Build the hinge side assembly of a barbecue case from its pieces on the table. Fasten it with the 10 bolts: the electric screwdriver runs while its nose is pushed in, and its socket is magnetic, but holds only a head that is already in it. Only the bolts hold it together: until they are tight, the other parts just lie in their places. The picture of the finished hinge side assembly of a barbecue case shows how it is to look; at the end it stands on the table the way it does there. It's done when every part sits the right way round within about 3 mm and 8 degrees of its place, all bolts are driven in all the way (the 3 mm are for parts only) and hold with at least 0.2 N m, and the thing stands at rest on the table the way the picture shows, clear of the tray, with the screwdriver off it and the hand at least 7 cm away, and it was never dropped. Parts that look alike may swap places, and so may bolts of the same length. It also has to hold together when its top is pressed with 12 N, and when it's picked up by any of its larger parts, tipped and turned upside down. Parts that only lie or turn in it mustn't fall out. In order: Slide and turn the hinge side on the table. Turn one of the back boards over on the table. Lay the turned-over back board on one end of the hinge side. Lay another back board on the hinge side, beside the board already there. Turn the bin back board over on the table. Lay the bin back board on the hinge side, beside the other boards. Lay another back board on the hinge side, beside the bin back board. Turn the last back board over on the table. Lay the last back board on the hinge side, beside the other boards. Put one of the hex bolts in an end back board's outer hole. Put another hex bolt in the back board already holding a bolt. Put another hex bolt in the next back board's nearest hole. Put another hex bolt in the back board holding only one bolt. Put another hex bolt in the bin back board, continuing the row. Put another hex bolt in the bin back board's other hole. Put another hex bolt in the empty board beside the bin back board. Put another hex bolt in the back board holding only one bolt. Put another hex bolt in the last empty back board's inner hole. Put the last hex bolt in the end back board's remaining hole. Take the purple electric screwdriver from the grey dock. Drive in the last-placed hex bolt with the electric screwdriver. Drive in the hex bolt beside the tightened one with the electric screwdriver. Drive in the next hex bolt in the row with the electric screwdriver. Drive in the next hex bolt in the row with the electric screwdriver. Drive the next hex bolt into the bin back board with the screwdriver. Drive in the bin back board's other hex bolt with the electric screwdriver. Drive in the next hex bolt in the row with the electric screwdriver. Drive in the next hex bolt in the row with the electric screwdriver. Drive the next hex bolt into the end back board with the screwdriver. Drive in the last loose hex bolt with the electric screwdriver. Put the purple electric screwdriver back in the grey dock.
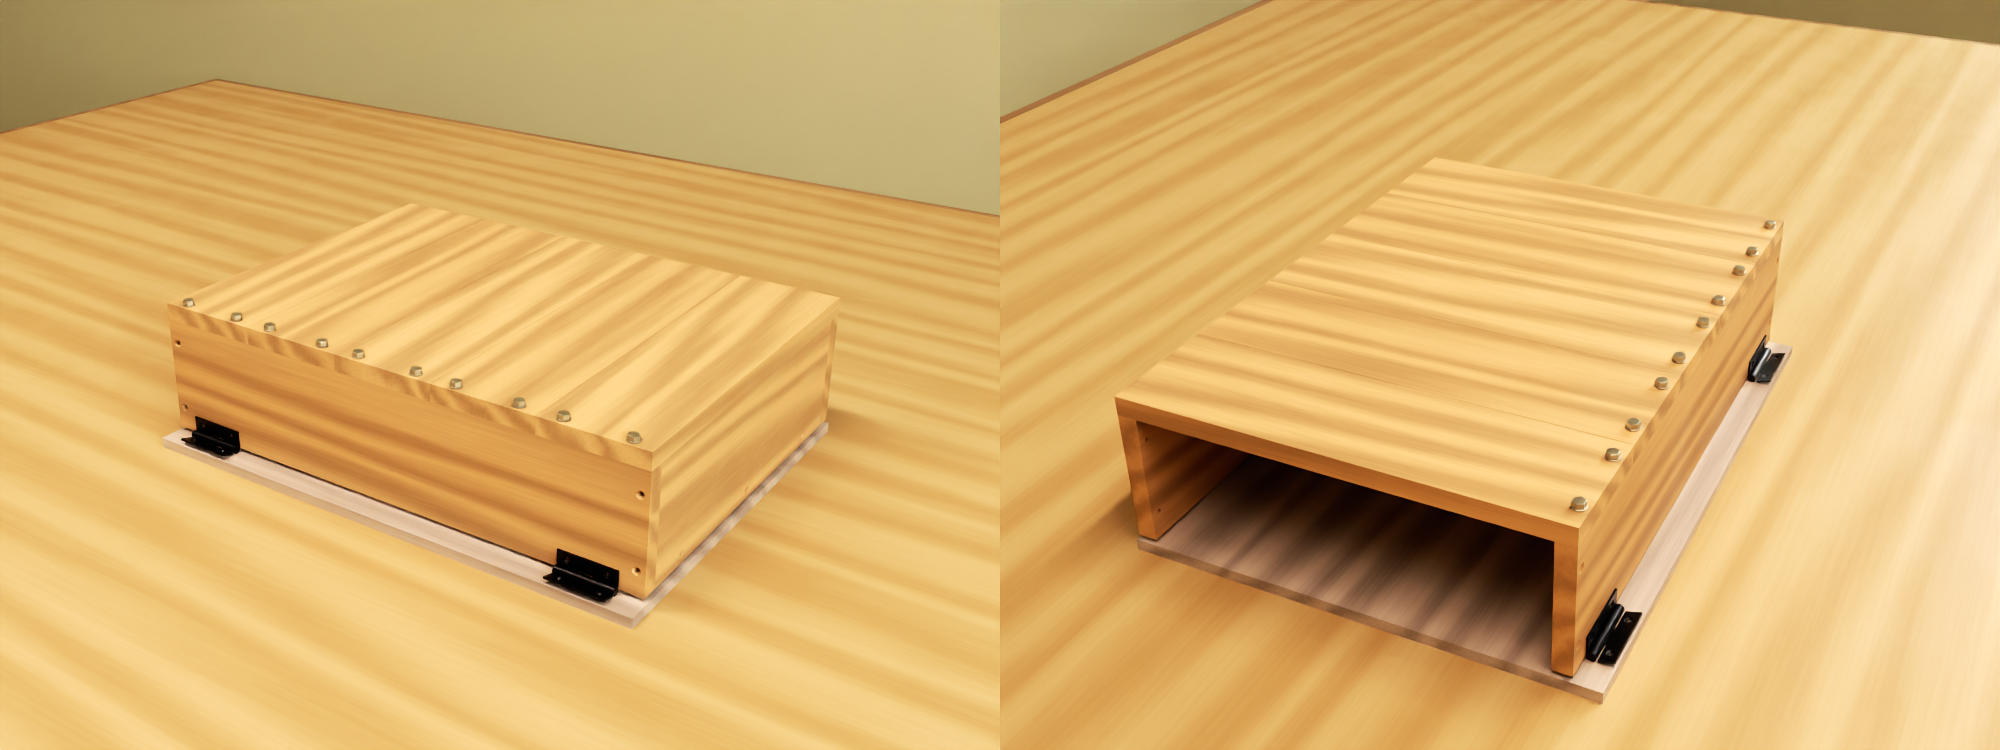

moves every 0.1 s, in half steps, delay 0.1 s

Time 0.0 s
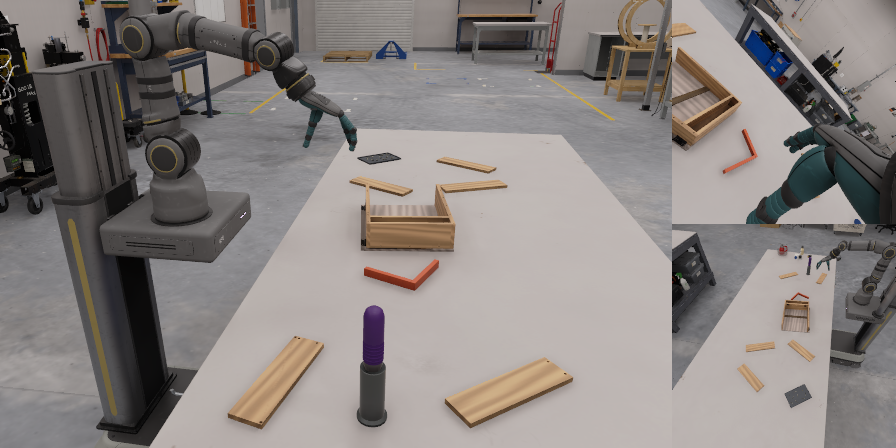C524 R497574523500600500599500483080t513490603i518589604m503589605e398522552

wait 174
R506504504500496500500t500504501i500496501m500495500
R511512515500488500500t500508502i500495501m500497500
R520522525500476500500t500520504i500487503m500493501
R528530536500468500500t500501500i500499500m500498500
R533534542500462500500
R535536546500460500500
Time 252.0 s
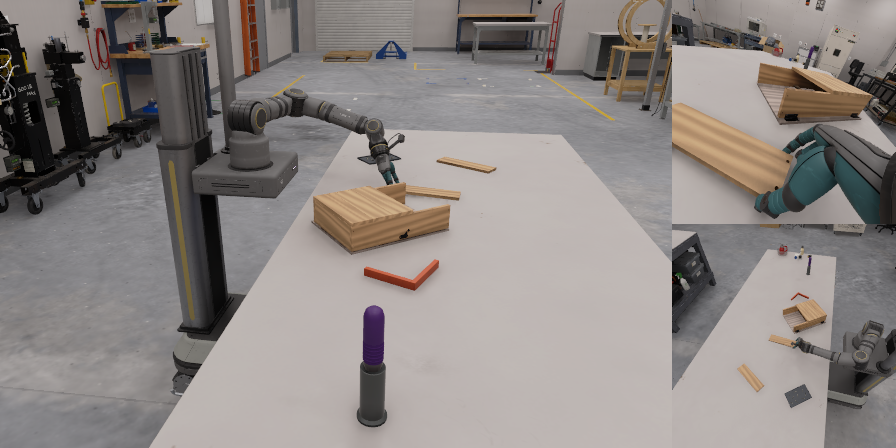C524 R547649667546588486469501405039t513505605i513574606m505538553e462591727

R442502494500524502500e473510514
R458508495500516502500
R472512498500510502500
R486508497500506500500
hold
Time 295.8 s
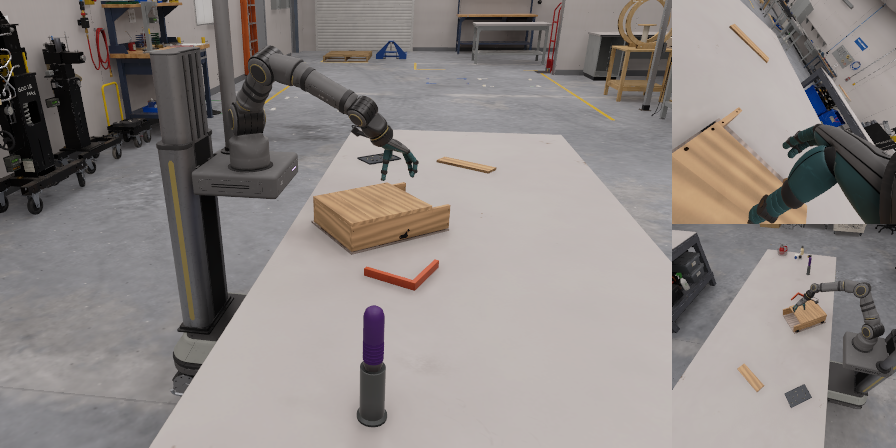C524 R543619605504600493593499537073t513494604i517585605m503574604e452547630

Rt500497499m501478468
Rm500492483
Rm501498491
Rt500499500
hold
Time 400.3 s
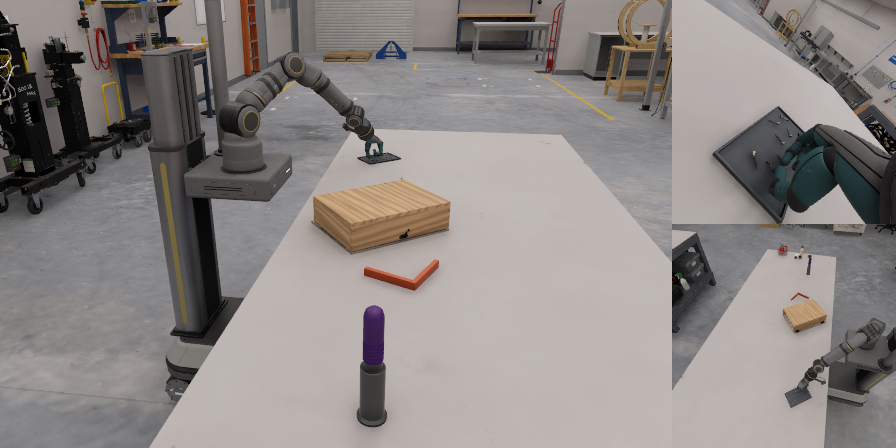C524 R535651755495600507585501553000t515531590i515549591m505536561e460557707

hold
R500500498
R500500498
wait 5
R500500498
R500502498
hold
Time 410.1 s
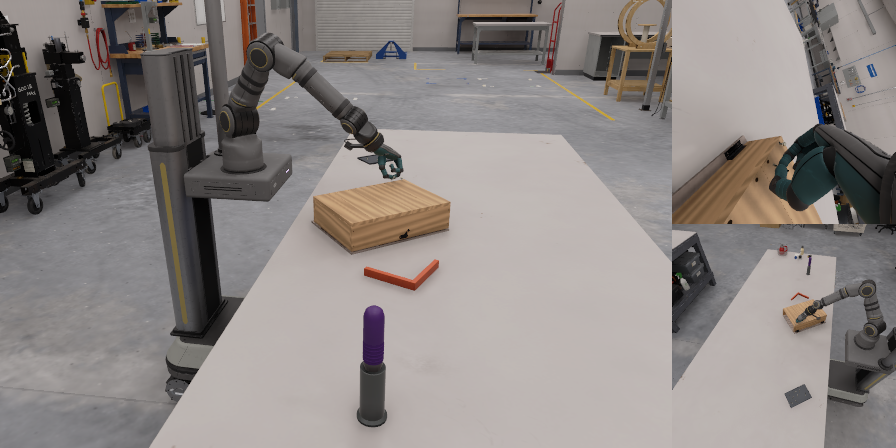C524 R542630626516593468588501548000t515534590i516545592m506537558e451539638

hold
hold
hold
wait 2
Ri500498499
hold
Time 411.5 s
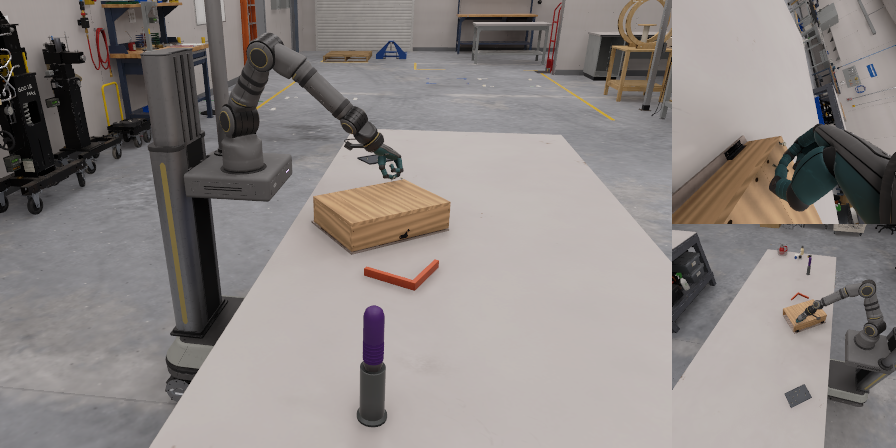C524 R542630626516593468588501548000t515534590i516545592m506537558e451539638

R502508500512500507500
R502508500m499499501
R502506500
R502504500i500499500
R500504500m500500501
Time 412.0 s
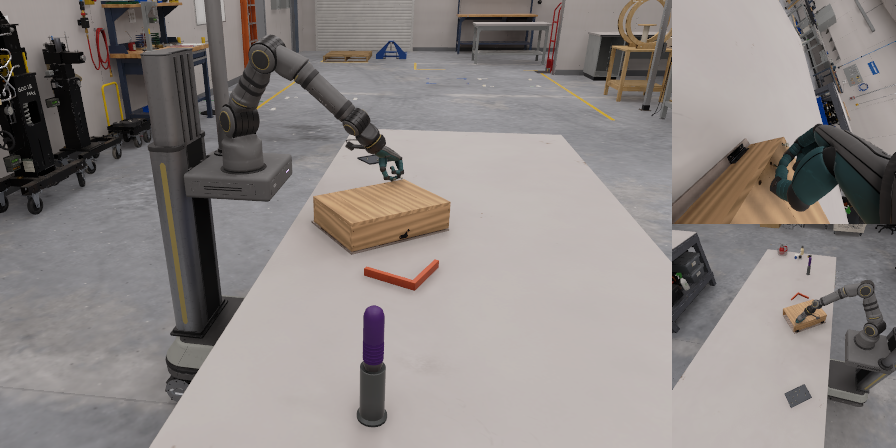C524 R542631627514595473588501548000t514534590i516545591m505536558e452540637

R500504500t501500500
hold
R500502502
Rm500500501
hold
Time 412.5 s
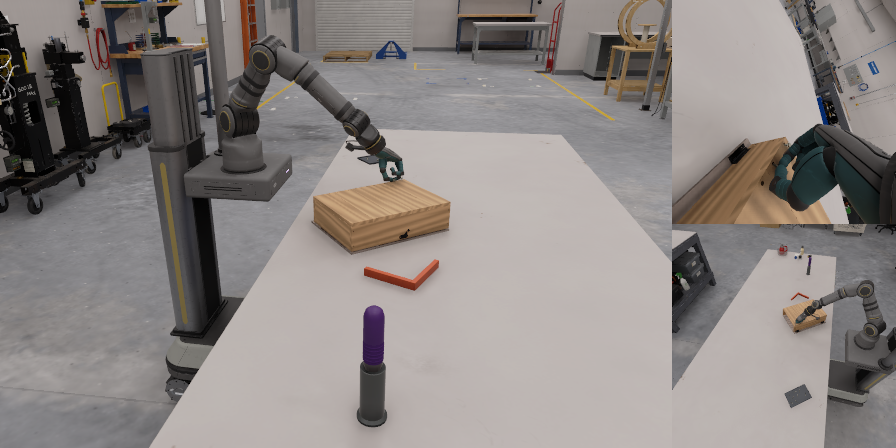C524 R542632627514595473588501548000t515534590i516545592m505536559e452540637

hold
R500498500496500498500
R500498502492500495500
R500498502488500493500
R498500502485500491500
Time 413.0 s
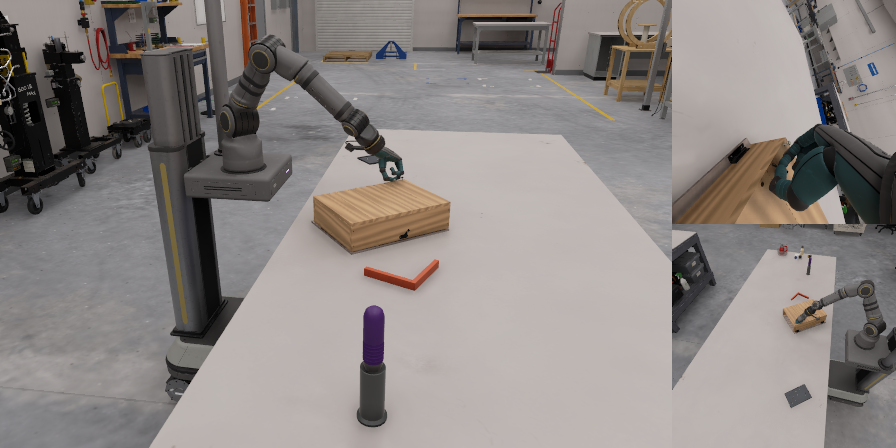C524 R542632627515594471588501548000t515534590i516545592m505536560e452540637

R498500502479500489500
R498498504477500486500
R498498504475500486500t499500500
R498500502477500486500
R498500504477500486500e495502492
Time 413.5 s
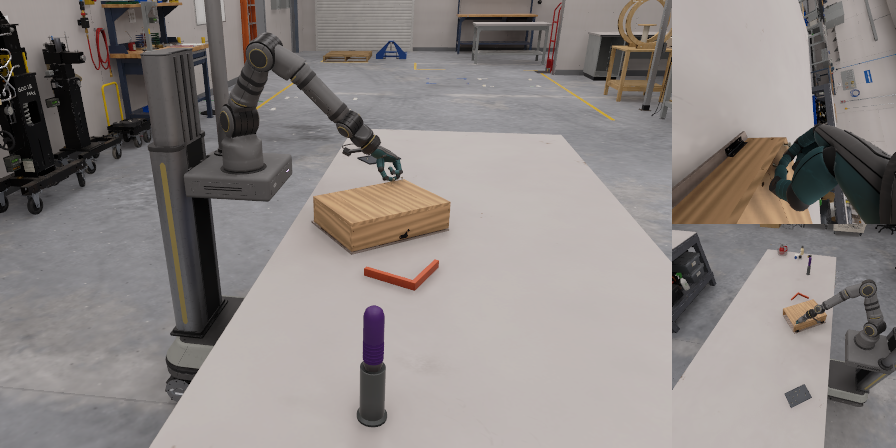C524 R542632627524586455588500547000t515534590i516545592m505536560e450539637

R498500502477500486500
R498500502475500486500
R500500502475500486500
R500500504475500486500
R500500504477500486500
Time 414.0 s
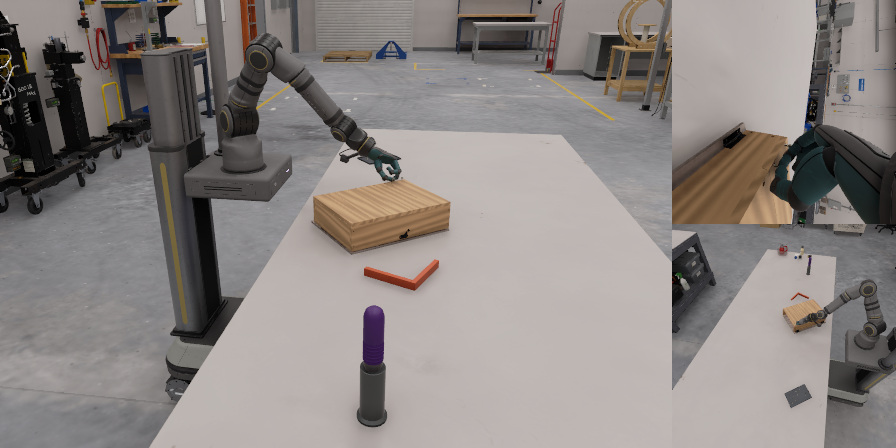C524 R542631627532573440588500547000t514534590i516545592m505536560e450539636

R498502504477500486500
R498502504477500486500
R498502502475500486500
R498502502475500486500
R498502500477500488500
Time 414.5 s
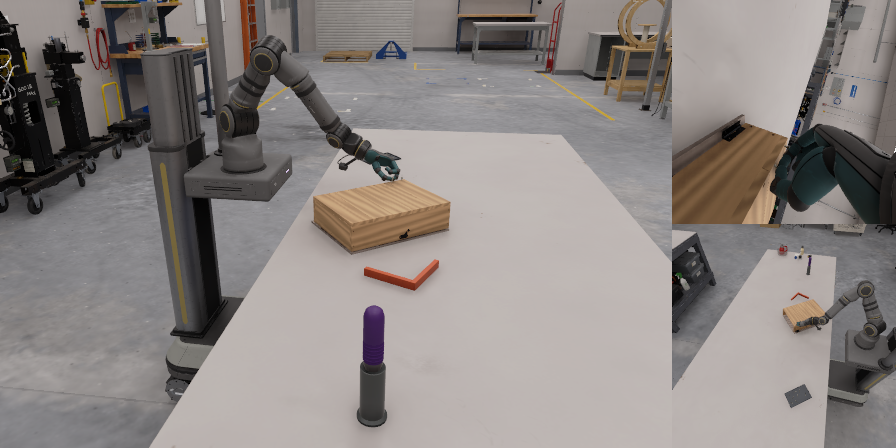C524 R542631628539557428588500548000t514534590i516544592m505536560e453541636

R500502502479500489500e516516493
R500502502483500491500
R500502502485500491500
R500502502488500493500
hold
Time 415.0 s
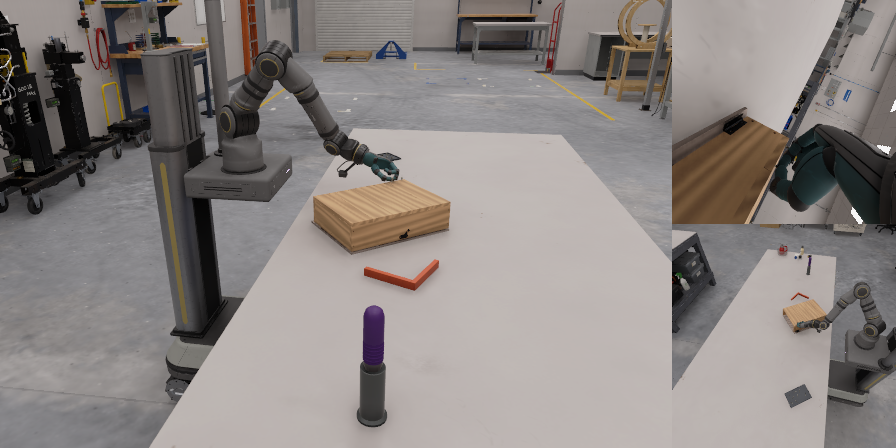C524 R542631628543542420588500548000t514534590i516544592m505536560e457544635

hold
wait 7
Rt500499500i500502500m500500502
Rt500498500i499503500
hold
Ri500502500m500501501
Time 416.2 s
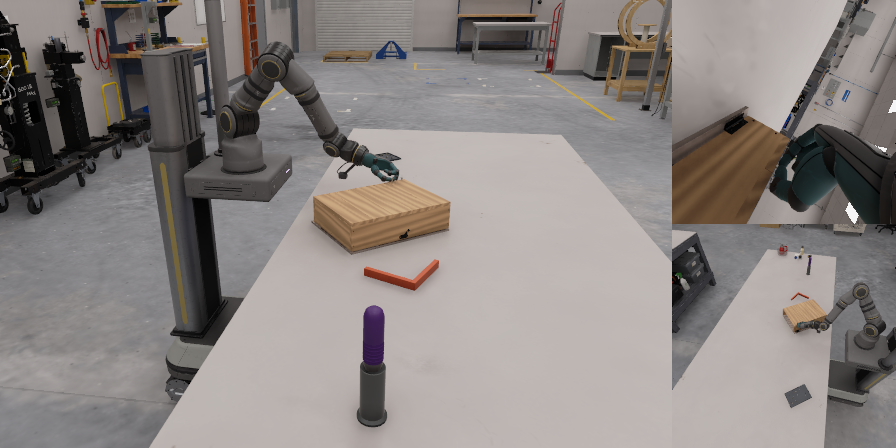C524 R542632628543541420588500548000t514533590i516546592m505536561e458545635

Rt500498500i500502500
Rt500496500i499504500
hold
hold
Ri500501500
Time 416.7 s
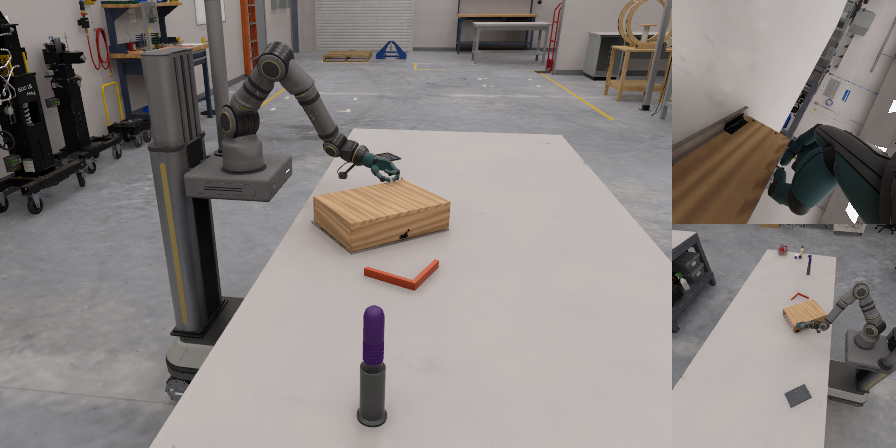C524 R542632628543541420588500548002t514529590i515550592m505537562e458545635

R496494506506500502500
R491488511515500509500
R491482511525500516500
R496480504533500518500
R500478498539500521500
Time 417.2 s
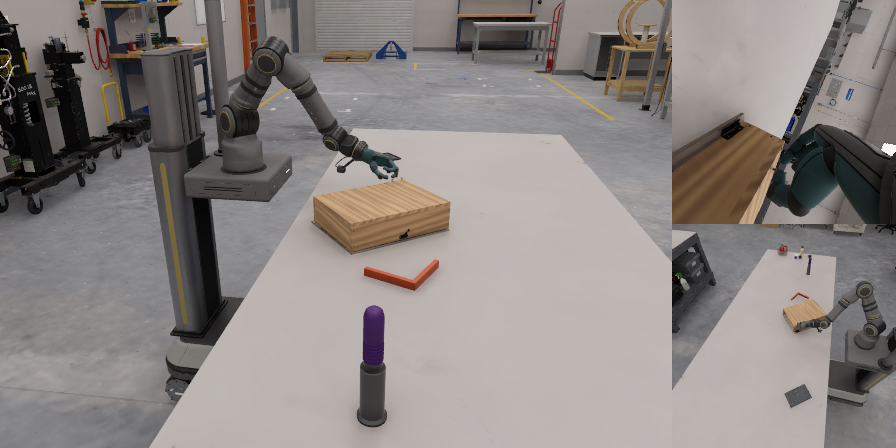C524 R541630630541551424588501548004t514528590i515551592m505537562e454541637

R502480494541500523500
R503480492537500520500
R504482494533500518500
R502488496523500514500
R502494498
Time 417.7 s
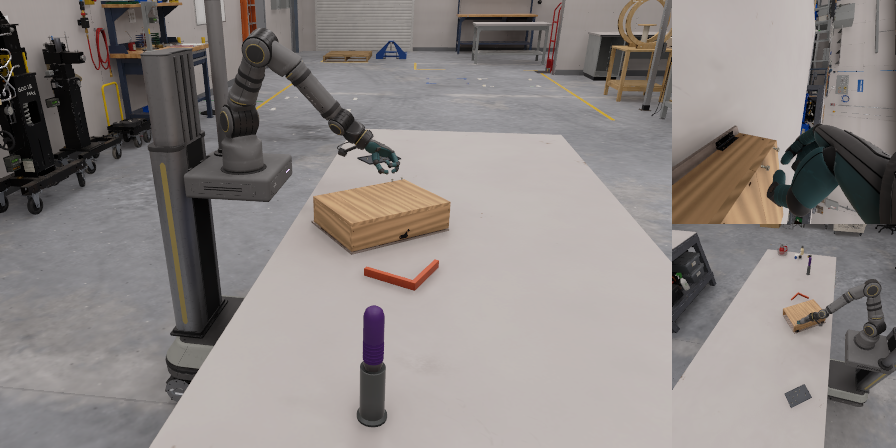C524 R541626630531576442588500548004t514528590i515551592m505537562e447536641

R500498498504500502500
hold
hold
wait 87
R500500504502500500500
R500502526508498505500
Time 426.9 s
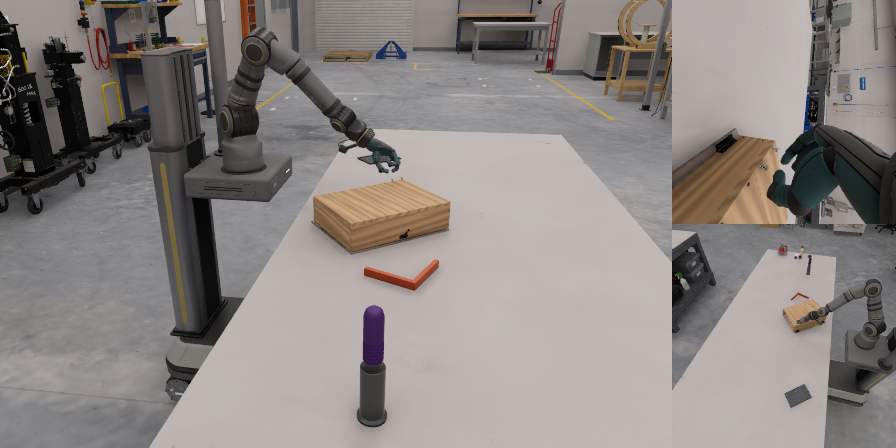C524 R541626630530578445588500548004t514528590i515551592m505537562e446535641

R499506552513496509500
R499510580521494515500
R500514598527494518500
R499514610531494520500
R498514616531494520500
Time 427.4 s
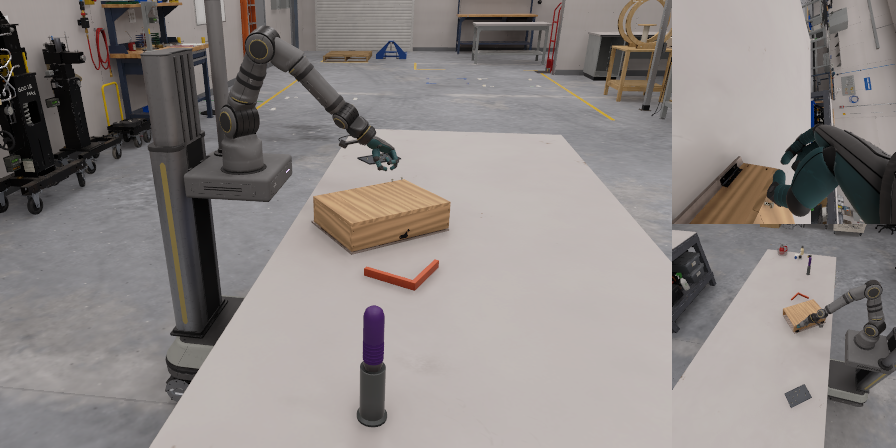C524 R540628643525586455586501550004t514528590i515551592m505537562e449534647

R498512616531492520500
R498514616531492520500
R499512614533492520500
R499514614533494520500e528512536
R499514614531496520500
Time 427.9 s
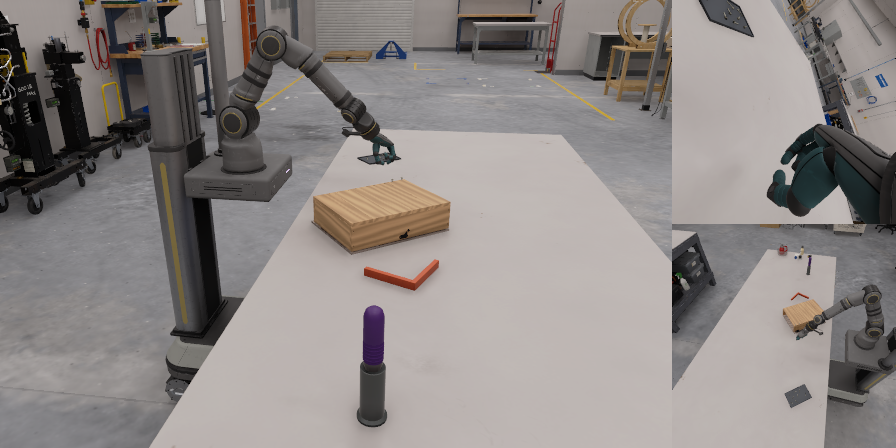C524 R540631670512597479583502555004t514528590i515551592m505537562e454534659

R499514614529498518500
R497516614523506514500
R497516614517516509500
R496518616512526505500
R496518618508534503500
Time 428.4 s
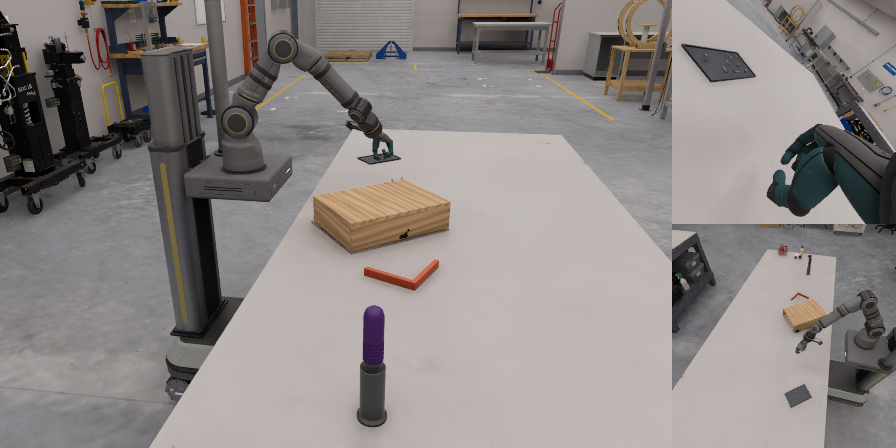C524 R539635697500600499584501554004t514528590i515551592m505537562e460538667

R496518618506536502500
R496516618506538500500
R496514618506538500500
R496514616504538500500
R496512616504536500500
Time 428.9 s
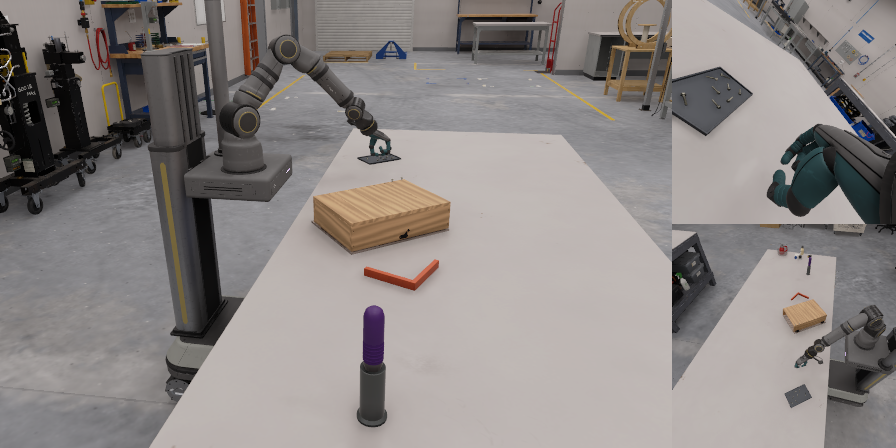C524 R539639723498600505596501528004t514528590i515551592m505537562e457543693

R497512610504534498500
R496516598504530498500
R497522580504526498500
R497534554502518500500
R498538530502510500500
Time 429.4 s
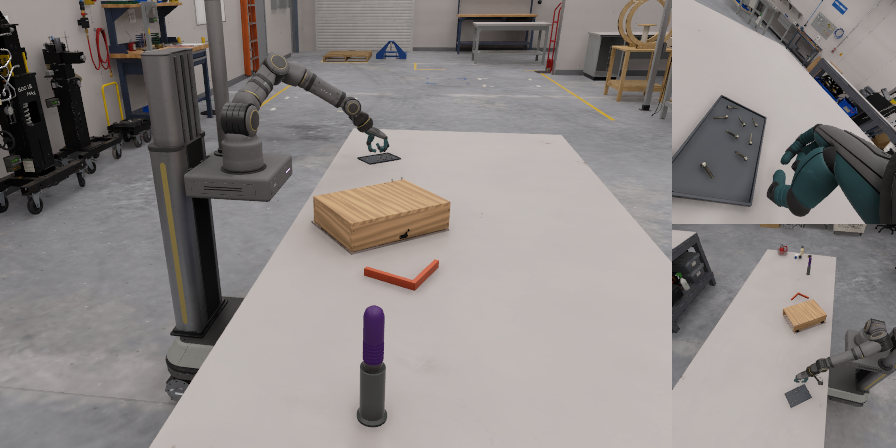C524 R539643747499600508600501503004t514528590i515551592m505537562e445562719

R499528510
hold
hold
hold
hold
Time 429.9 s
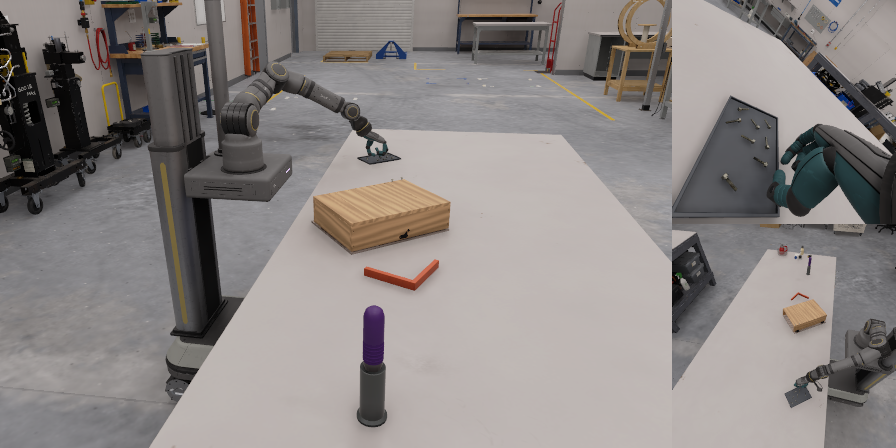C524 R539648751500600509600501499004t514528590i515551592m505537562e445568722

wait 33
R502502502500502500500
R505510516500506500500
R506520526500508500500
R504526526
R501524516500504500500
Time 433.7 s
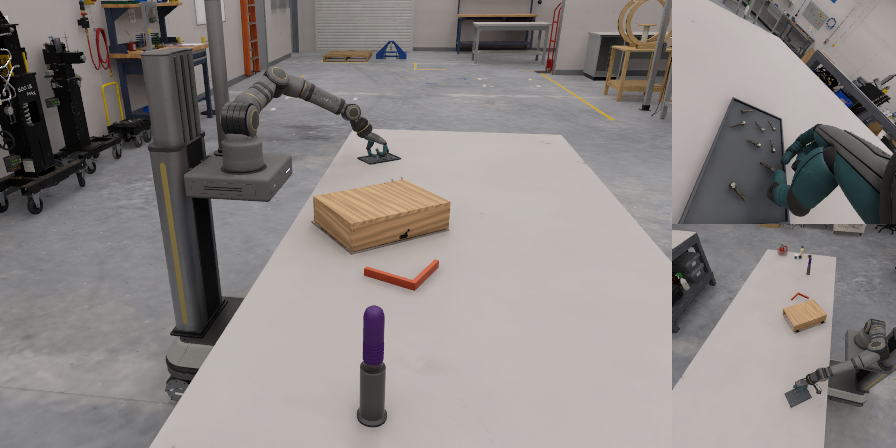C524 R539651754500600509600501496004t514528590i515551592m505537562e445572724

R502514506
hold
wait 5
R500500498
hold
R500502498
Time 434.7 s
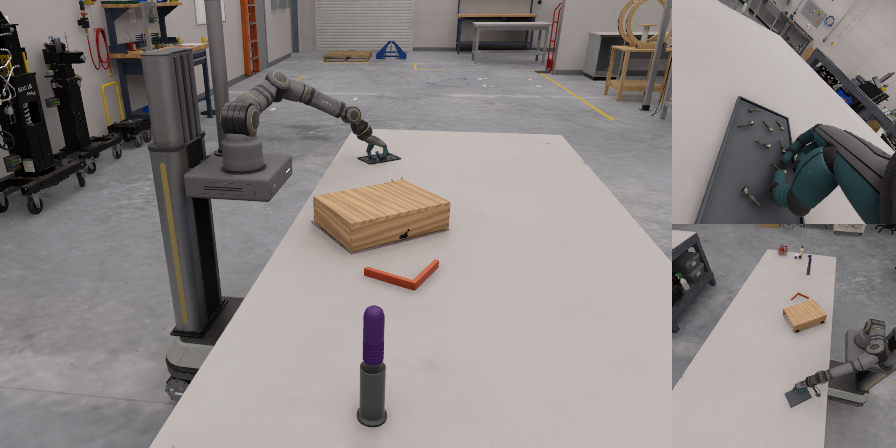C524 R540653756500600509600501494004t514528590i515551592m505537562e445576725

hold
hold
R500500498
R500502498t500503499i500497499
Rt501504499m500500497
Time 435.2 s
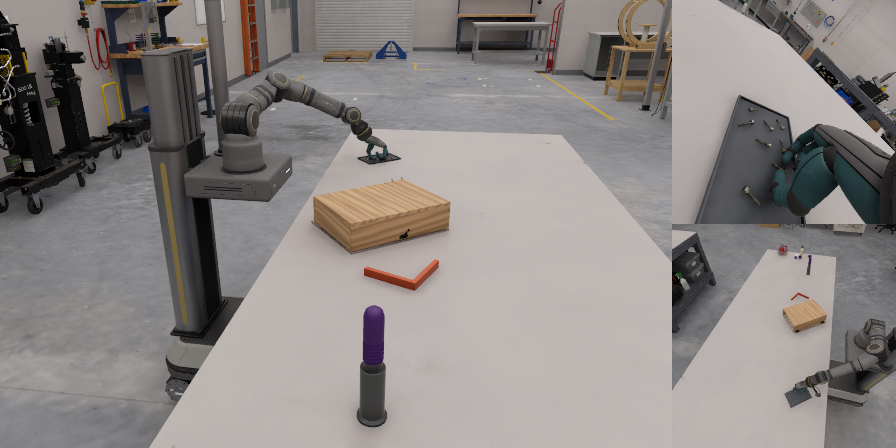C524 R540654756500600509600501494003t514528590i515551592m505537562e445576725

Ri501496499
Rt501503499
Ri500498499m500500497
Rt500502499i500498499
Rt500502500m500500497
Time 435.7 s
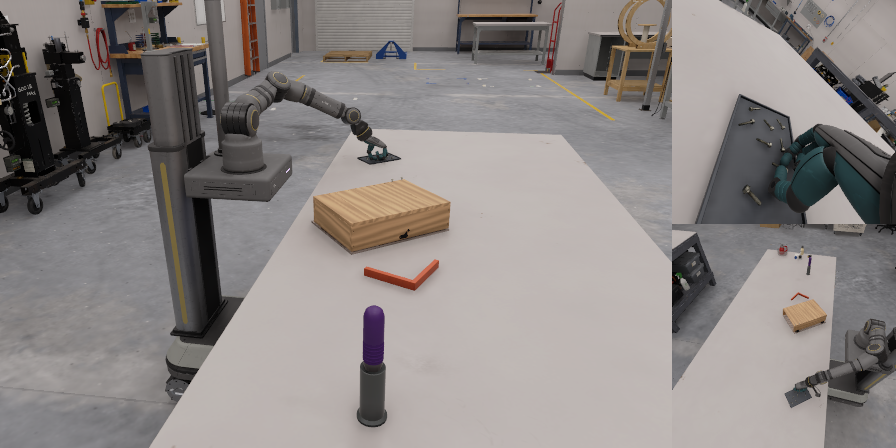C524 R540654756500600509600501494000t515532589i516547590m505537558e445576725

Rm500500497
Ri500499500
R500500498t500501500
Ri500498500
R500502498t500502500
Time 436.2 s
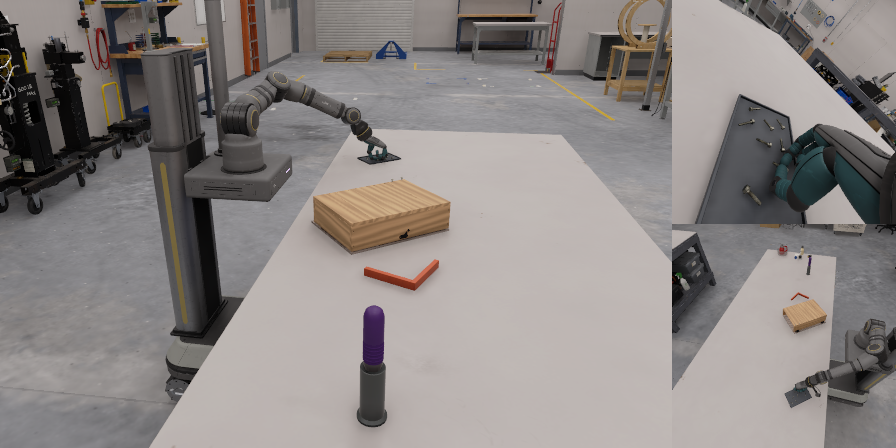C524 R540654756500600509600501494000t515534589i516546590m505537555e445576725

hold
hold
hold
R500500498
hold
hold
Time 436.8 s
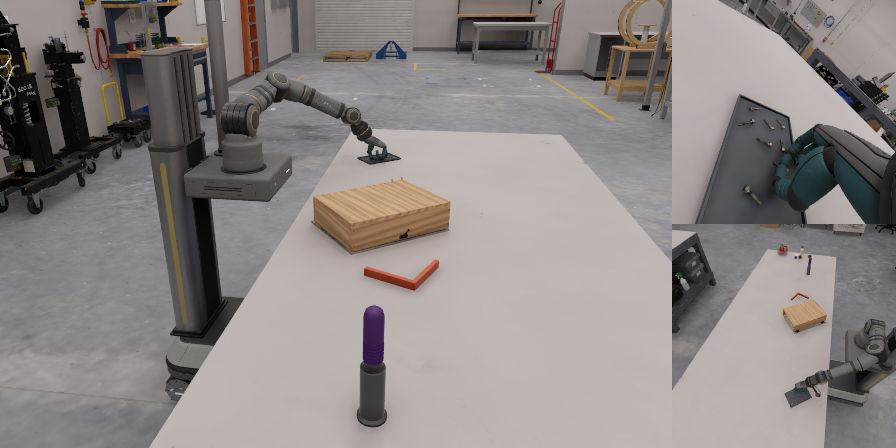C524 R539654756500600509600501494000t515534589i516545590m505537555e445576725

Rt500502499
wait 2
Ri500498499
hold
Re525466480
hold
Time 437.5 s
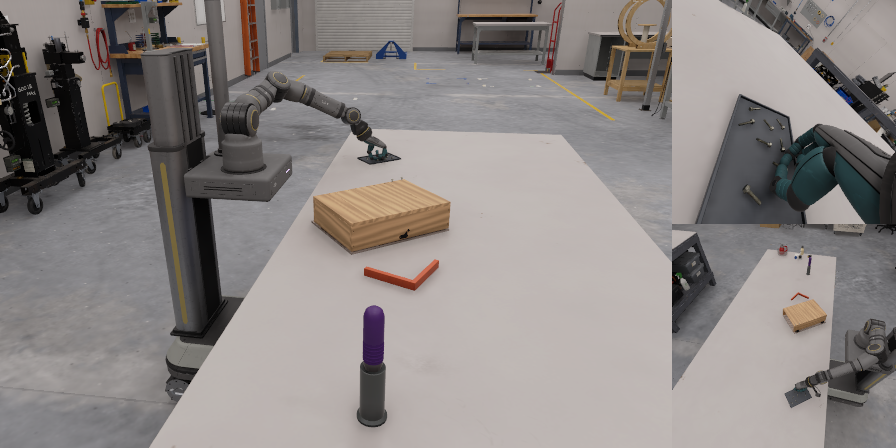C524 R539654756500600509600501494000t515534589i516545590m505537555e445576725

R502496500
R502492500
R502486500
R500480498
R500474498
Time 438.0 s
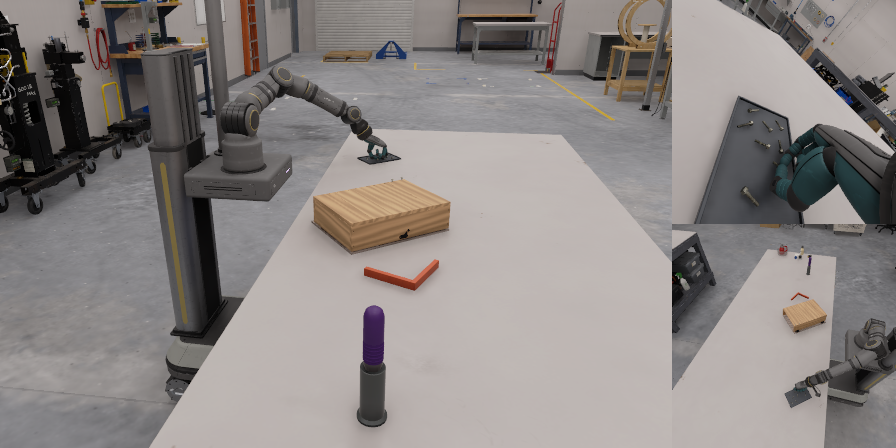C524 R540653756500600509600501494000t515534589i516545590m505537555e449571722

R500474498
R500482498
hold
hold
R500498498
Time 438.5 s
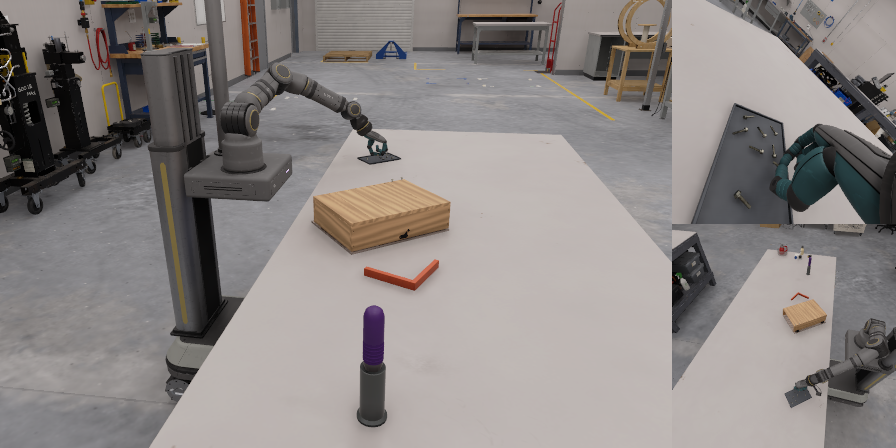C524 R539649756500600509600501494000t515534589i516545590m505537555e448569721

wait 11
R499496480498498498500t500501500
R501490456496494498500i500499500
R501484426494490498500m500500501
R502480406492486497500
R501480394490486497500m500500502
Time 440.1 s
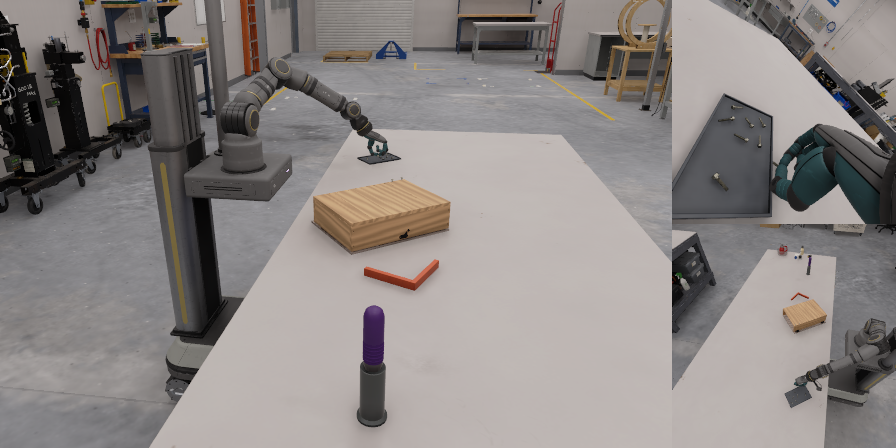C524 R539647747501600506600499499000t515534590i516545591m505537555e448564719

R499480390490484497500
R497480388488484497500
R497478386488484497500m500500501
R499478386488484497500
R499480386490484499500
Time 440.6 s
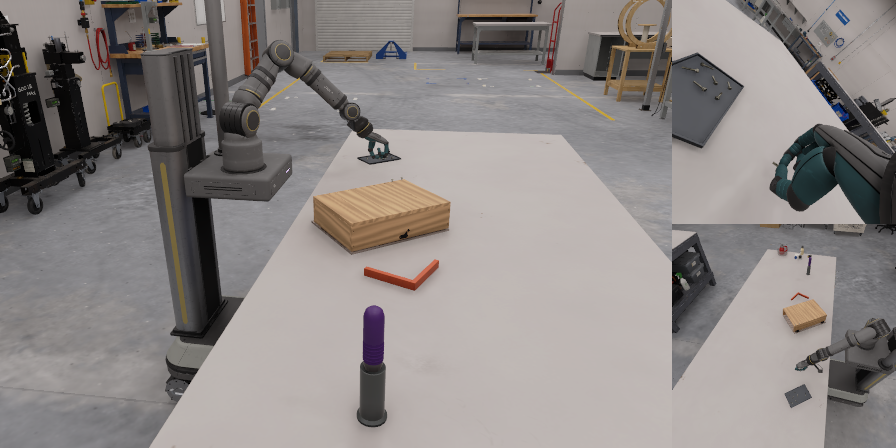C524 R539643722504600498599497511000t515534590i516545591m506537557e451548706

R499480386490484499500
R501478386490484497500
R501476386488484497500m500500501
R501476386488484497500
R499478388488484497500
